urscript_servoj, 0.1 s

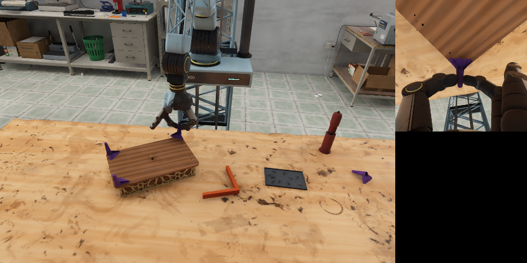R joints 8 22 -4 140 4 20 90, 455 -79 106, -2 0 -100, -27 -96 0, 9, tips 0 -19 157, 30 107 171, 0 13 160, -30 110 169. Torso joints 480. Camera 1359 60 702, -83 -6 -56, -8 100 2
servoj([0.1339, 0.3795, -0.0701, 2.4466, 0.0757, 0.3420, 1.5784])
rq_move(241)
set_thumb([0.000, -0.019, 0.157])
set_index([0.030, 0.107, 0.171])
set_middle([0.000, 0.013, 0.160])
set_ring([-0.030, 0.110, 0.169])
set_torso([0.480])

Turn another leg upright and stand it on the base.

servoj([0.1030, 0.3977, -0.0919, 2.4567, 0.0599, 0.3039, 1.5995])
rq_move(255)
set_thumb([0.000, -0.016, 0.156])
set_index([0.030, 0.111, 0.168])
set_middle([0.000, 0.008, 0.157])
set_ring([-0.030, 0.111, 0.168])
